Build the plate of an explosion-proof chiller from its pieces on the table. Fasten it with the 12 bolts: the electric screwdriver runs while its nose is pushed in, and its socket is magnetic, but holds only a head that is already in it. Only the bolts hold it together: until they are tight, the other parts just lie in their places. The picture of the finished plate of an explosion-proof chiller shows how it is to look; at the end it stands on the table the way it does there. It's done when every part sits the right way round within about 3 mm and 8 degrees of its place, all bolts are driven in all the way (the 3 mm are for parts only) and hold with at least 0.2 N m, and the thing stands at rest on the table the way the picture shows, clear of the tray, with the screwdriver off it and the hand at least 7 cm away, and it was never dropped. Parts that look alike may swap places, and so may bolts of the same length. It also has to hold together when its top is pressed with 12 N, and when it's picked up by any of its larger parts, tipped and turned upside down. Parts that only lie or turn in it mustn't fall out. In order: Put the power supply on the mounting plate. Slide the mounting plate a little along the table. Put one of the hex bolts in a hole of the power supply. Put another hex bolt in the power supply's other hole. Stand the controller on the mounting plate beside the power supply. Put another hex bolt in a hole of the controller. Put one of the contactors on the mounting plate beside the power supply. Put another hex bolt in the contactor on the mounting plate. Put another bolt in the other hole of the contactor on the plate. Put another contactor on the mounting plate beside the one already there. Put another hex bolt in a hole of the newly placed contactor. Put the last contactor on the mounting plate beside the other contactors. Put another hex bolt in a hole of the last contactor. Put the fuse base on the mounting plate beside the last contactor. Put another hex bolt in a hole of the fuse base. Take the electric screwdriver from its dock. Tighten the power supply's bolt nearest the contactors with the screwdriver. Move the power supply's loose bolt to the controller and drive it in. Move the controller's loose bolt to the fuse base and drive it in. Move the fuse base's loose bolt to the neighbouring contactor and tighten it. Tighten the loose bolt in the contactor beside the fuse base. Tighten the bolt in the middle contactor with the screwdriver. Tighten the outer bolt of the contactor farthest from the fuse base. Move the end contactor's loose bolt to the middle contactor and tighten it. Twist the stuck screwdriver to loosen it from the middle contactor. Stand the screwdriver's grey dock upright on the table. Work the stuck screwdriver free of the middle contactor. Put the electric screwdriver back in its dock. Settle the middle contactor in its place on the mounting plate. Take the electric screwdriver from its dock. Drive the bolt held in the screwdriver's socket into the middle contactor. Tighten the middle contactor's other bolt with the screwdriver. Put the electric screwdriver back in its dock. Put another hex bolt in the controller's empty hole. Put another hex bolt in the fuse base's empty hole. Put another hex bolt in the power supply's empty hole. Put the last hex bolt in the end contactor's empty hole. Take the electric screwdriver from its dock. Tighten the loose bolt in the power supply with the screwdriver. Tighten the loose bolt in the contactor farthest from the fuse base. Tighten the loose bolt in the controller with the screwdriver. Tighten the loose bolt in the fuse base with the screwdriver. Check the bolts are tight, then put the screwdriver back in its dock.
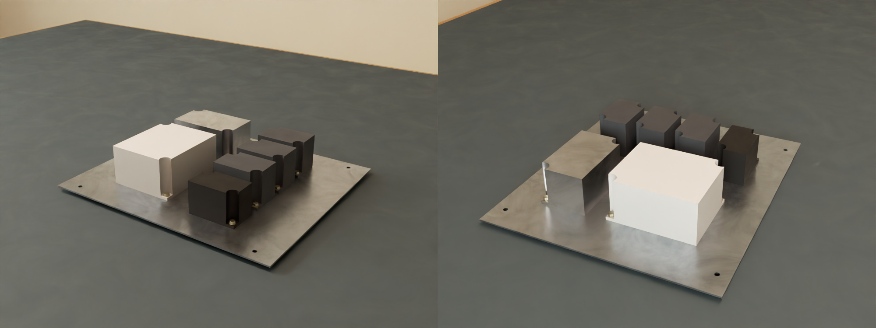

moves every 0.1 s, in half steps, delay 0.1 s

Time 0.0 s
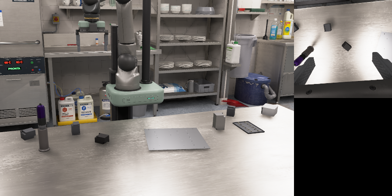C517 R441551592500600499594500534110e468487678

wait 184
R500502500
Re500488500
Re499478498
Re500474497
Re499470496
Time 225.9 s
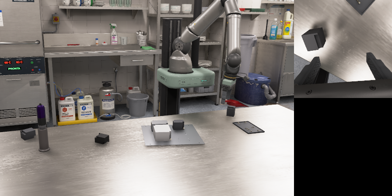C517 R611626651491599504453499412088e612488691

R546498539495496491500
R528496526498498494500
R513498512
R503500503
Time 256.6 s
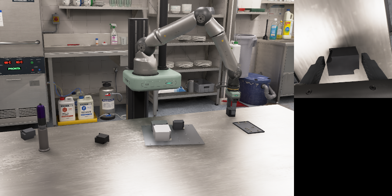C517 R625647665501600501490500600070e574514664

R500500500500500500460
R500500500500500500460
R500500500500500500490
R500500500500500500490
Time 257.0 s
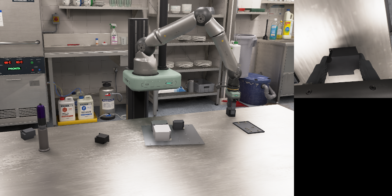C517 R625647665501600501490500600054e574514664

R500500500500500500490
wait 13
R500496500
R499488498
R494478492500504500500
R481468484500510500500
R467466470500518500500
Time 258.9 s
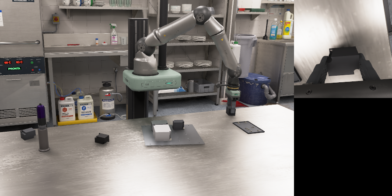C517 R624644664501600500492500600054e573512664

R448472454500530500500
R434482443500538500500
R425488435500542500500
R423490434501542502500
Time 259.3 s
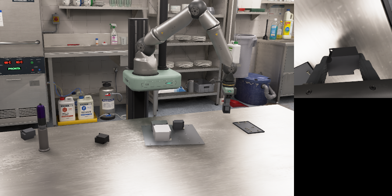C517 R614639655502600500513500599054e565504661

R422488432501542502500
R422486435500544500500
R420488434500544500500
R422490432500542500500
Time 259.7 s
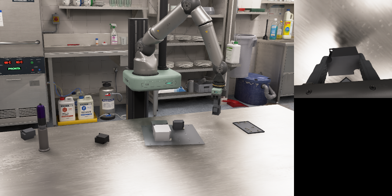C517 R597636639502600500545499589054e555498654

R420492434500544500500
R419490435498544501500
R418488431500544503500
R419488429500542500500
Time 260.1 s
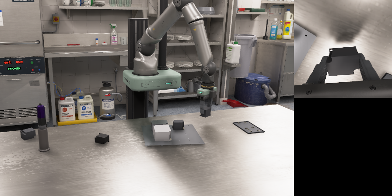C517 R579634624501600499572499569054e545495648

R418488431500542500500
R418488433500544500500
R423488434500544500500
R429492437500540500500
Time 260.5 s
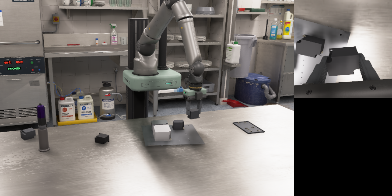C517 R561631608501600499591499541054e533493642

R438498442500534500500
R456510454500526500500
R473528471498516501500
R484538484498508501500
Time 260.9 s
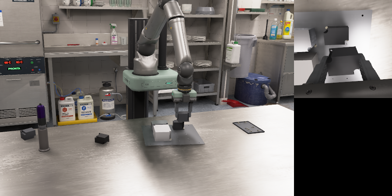C517 R547631595501600499599499516054e526495637

R493540498
R497534503
R501526502
R500516500
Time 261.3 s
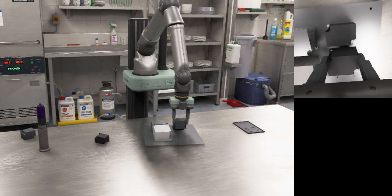C517 R545640593501600499599500512054e527501632

hold
hold
hold
hold
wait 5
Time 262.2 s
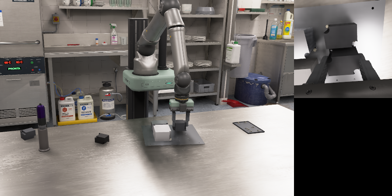C517 R545642593501600499599500512054e527502631

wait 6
R500504500
R500508500
R500510500
R500512500
R500510500
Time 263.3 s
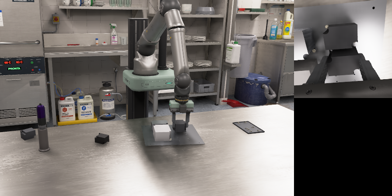C517 R545643593501600499599500512054e528503630

R500508500
R500506500
hold
R502500499
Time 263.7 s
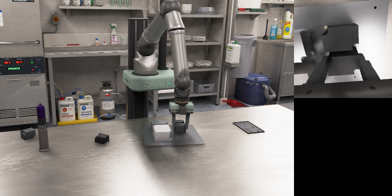C517 R545645593500600499599500512054e528505629

R503500500
R501500502
R500500503
hold
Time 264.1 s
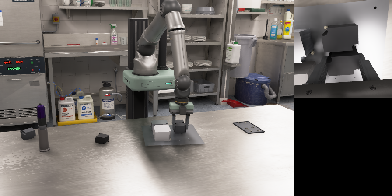C517 R545645593500600499599500512054e528505629

R498502501
R497502500
hold
R499502498
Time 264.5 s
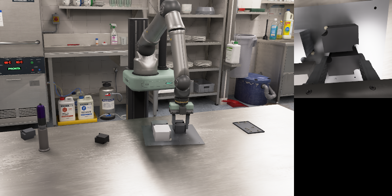C517 R545645593501600499599500512054e528505629

hold
R502502499
hold
hold
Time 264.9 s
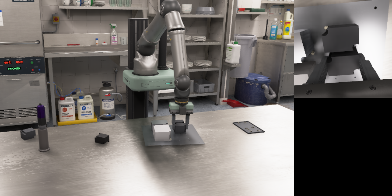C517 R545645593501600499599500512054e528505629

hold
hold
hold
hold
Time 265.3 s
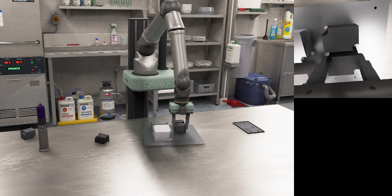C517 R545645593501600499599500512054e528505629

hold
hold
hold
hold
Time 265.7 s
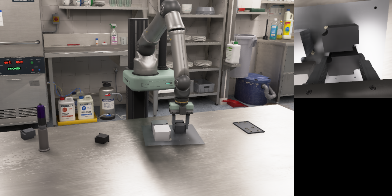C517 R545645593501600499599500512054e528505629

hold
hold
hold
hold
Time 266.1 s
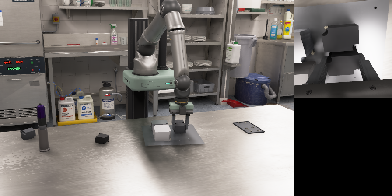C517 R545645593501600499599500512054e528505629

hold
hold
hold
R500502500500500500514
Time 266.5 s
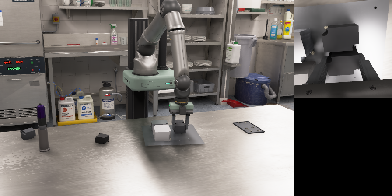C517 R545645593501600499599500512054e528505629

R500502500500500500512
hold
hold
R502494499
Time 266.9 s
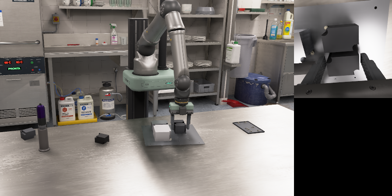C517 R545645593501600499599500512066e528505629

R502486499
R503476500502498499500
R505464503504494499500
R512462505510486502500
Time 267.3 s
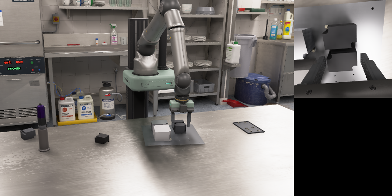C517 R546640593501600500599499514066e527501631

R523470509517472504500
R536482509524460506500
R545496509529450510500
R549502508533446514460
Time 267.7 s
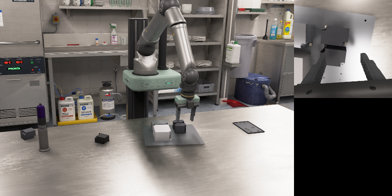C517 R553636596493598516591499542066e529504630

R545504507531444518460
R542504506528444521460
R543502508525444523486
R545500507523444528500
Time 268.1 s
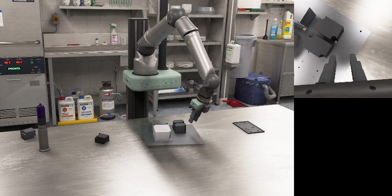C517 R563637598468590529565498576022e541518627

R542500504520444530500
R543500501516444531500
R544500499511444532500
R546500495508444535500
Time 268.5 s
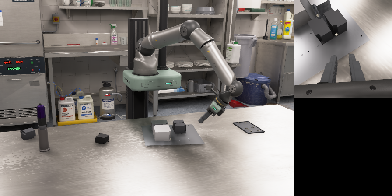C517 R571637599440577522532498595022e554529629

R545500494504444536500
R542500494501446533500
R540498495499452530500
R535498494497462524500
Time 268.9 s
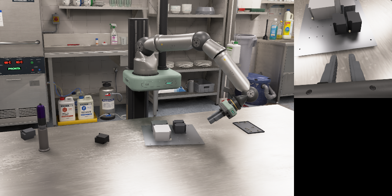C517 R581637598417556491487497599022e573546642

R525500495496472517500
R513500497498484510500
hold
hold
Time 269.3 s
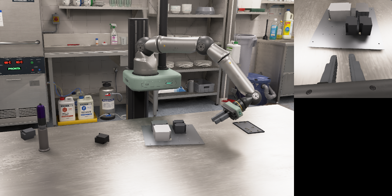C517 R584637598415548479474497597022e576550646

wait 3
B500501500
B500507500
B500519500
B500532500
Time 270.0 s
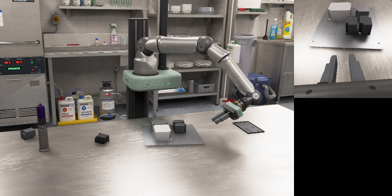C517 R585637598415549479474497597022e578550647

B500544500
B500552500
B500558500
B500560501
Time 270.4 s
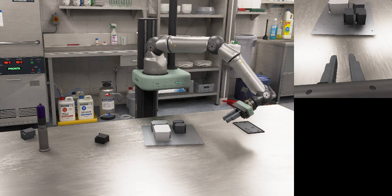C517 R603637604415549479474497597022e595550652

B500560501
B500556500
B500548500
B500538500
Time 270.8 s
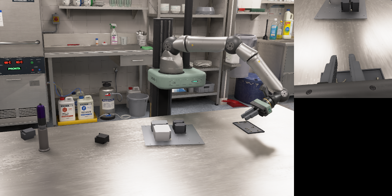C517 R628637612415548479474497597022e620550661

B500527500
B500514500
hold
hold
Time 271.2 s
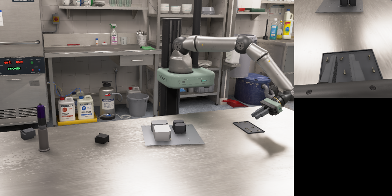C517 R641637616415548479474497597022e632550665

hold
hold
hold
hold
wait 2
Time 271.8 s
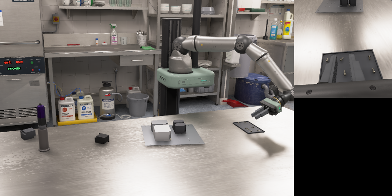C517 R640637616415548479474497597022e632550664

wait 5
R500502500
R500510500
R500518500
R502524499
R502528499
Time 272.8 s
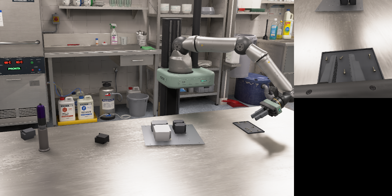C517 R640639616415548479474497597022e632552664

R500526500
R500518500
R500510500
hold
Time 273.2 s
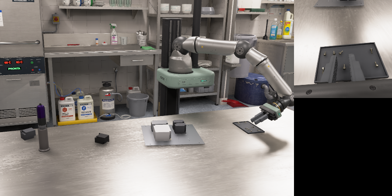C517 R640644616415548479474497597022e633557664

hold
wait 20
R500502500500500500489
R500504500
R500506500
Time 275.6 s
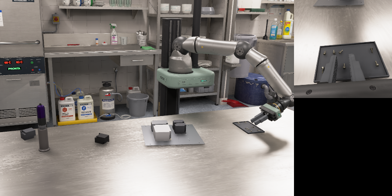C517 R640645616415549479474497597011e633557664

R500510500500502500500
R500516500
R498518501
R500516500500502500500
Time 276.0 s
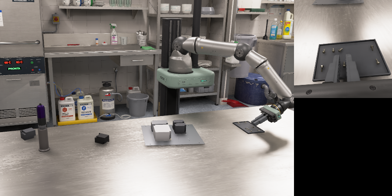C517 R640648616415548480475497597011e633561664

R500512500
R500508500
R502504499
hold
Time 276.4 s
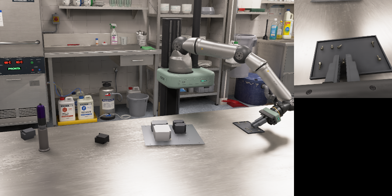C517 R640650616415548480476497597011e632563664

hold
R498502501500500500489
hold
R500504500
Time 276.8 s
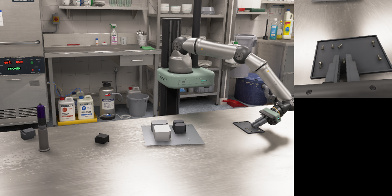C517 R640650616415548480476497597006e632564664

hold
hold
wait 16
R500502500
R500494500
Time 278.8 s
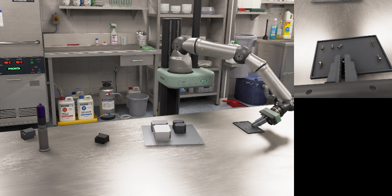C517 R640650616415548480476497597006e633564664

R498484501500502497500
R490470501500512494500
R482460497502526490500
R471456496501540483500
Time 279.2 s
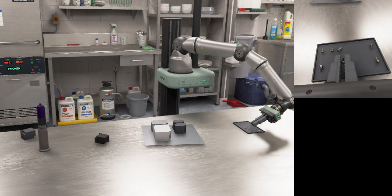C517 R640646616415550483480498598006e632559663

R462454498500552479500
R459454498498560476500
R461456497497562474500
R462456493494564474500
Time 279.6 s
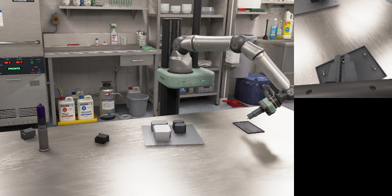C517 R633636615423563513516499599006e622546653

R464456488491564477500
R463456487486564478500
R463454487485564479500
R464454486482562481500
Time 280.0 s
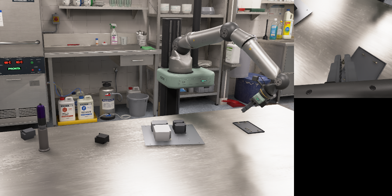C517 R625626612450577539560499580006e605529645

R466456484479562484500
R465454483478564487500
R462454480478562490500
R460454481475562492500
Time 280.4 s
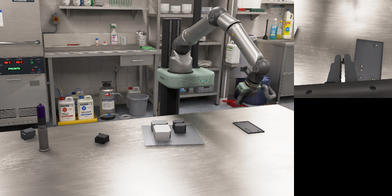C517 R617616608482589543591499542006e589511645

R459454482473562496500
R458460478474560501500
R455472475476560502500
R455492475475562505500
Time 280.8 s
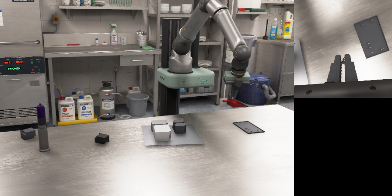C517 R608606602502596527600499495006e579495653

R452510475475562508500
R452526475476560512500
R451532476476562515500
R448536479479562518500
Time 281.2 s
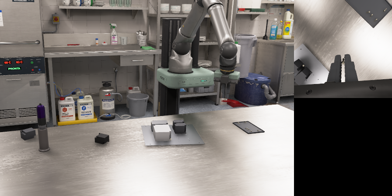C517 R596607596505600507586500449006e577489659

R447536477483562520500
R448536479484562521500
R446532480487562524500
R446530483489560525500
